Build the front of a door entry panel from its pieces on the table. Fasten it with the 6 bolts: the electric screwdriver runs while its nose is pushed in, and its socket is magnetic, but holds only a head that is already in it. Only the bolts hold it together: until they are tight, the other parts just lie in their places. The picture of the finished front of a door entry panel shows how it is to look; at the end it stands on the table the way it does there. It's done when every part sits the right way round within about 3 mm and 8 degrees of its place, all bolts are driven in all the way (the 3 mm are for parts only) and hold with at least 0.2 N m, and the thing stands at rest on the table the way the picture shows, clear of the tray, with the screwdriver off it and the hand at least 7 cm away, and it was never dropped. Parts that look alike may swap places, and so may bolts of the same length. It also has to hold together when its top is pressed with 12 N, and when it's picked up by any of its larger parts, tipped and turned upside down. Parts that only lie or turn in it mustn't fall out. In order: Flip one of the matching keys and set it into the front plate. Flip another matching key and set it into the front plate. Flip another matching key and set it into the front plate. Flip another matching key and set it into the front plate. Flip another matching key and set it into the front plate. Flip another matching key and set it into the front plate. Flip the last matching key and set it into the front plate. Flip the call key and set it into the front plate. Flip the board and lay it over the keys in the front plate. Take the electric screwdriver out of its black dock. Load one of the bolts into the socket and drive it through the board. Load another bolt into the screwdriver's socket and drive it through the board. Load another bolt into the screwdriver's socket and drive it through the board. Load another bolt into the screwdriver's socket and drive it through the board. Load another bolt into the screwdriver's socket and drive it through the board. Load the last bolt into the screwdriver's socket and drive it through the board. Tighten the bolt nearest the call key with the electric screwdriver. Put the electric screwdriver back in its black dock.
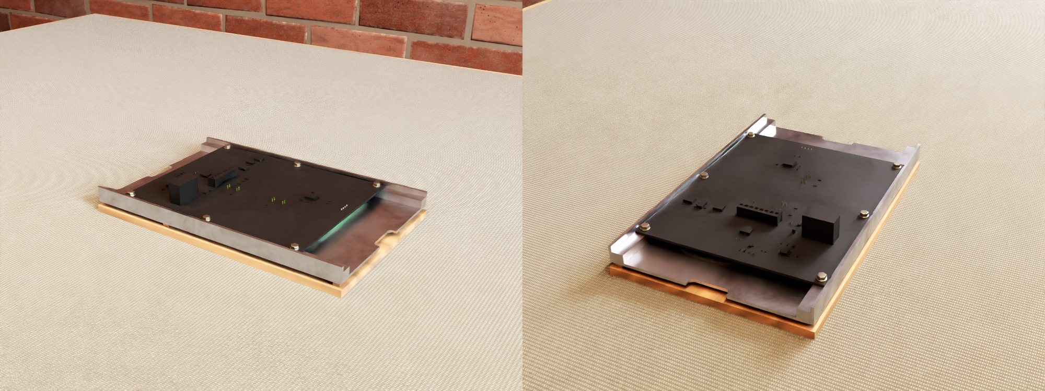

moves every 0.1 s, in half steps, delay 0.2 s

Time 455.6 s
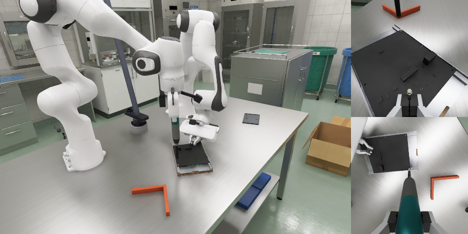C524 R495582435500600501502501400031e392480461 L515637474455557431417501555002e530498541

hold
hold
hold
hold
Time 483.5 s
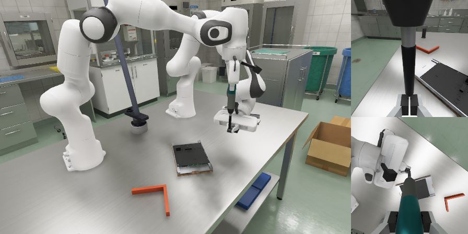C524 R555563458500600501482501402031e436496453 L556613459446524419417500555002e544499549

R499500504500484500500
R498500501500488500500
R496498501
R499500498500504500500
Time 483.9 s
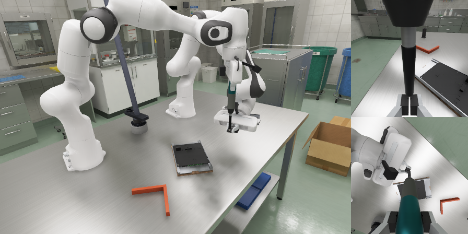C524 R555563458500600501493501400031e437496453 L556613459446524419417500555001e544499549

R499500498502510500500
R500500498500514502500
R502498500500516502500
R502500500500512500500
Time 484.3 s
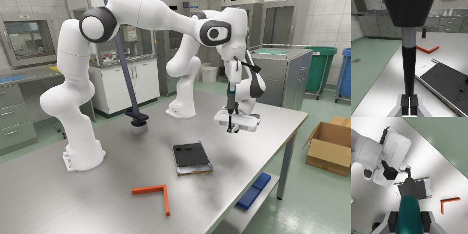C524 R555563458500600501489501401031e436496453 L556613459446524419417500555002e544499549

R500500500500506500500
R500500502500496500500
R500502500500490500500
hold
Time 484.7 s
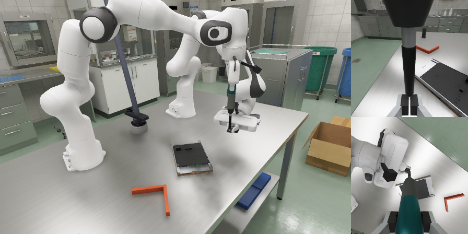C524 R555563458500600501483501402031e436496453 L556613459446524419417500555002e544499549

hold
hold
R500500502
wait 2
R500498500
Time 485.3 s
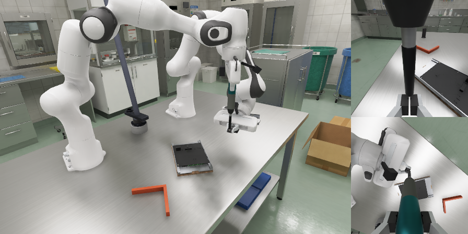C524 R555563458500600501486501401031e436496453 L556613459446524419417500555002e544499549

R500494500
R500494498
R502498499
R502500500500496500500
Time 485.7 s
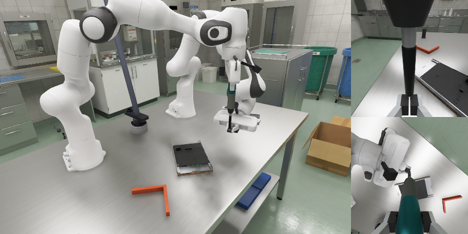C524 R555562458500600501486501401031e436496453 L556613459446523419417501555002e544499549

R501500502500492500500
R499498504500484500500
R498498501500476500500
R496498499500472500500
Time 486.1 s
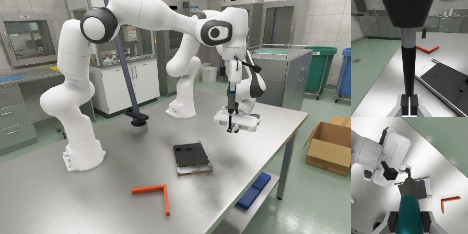C524 R555563458500600501489501401031e437496453 L557613459446524419417500555002e544499549

R497500497502470500500
R499500496501468502500
R501498496501468502500
R502500499500470502500 L502500500
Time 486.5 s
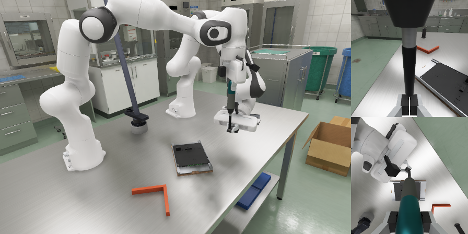C524 R555563458500600501513501401031e436496452 L556613459446524419417500555001e544499549

R502498500500470500500
R501498502500468500500
R500498502500468500500
R498500501500468500500
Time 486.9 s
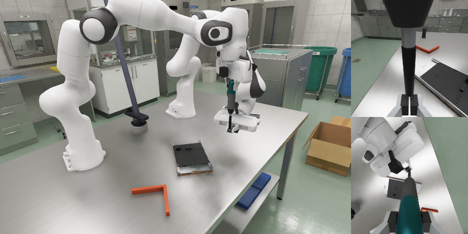C524 R555563458500600501536501407031e437496451 L557613459446524419417500555001e544499549

R498498500502468500500
R499498498501468502500
R500498498501470502500
R500500498500470502500
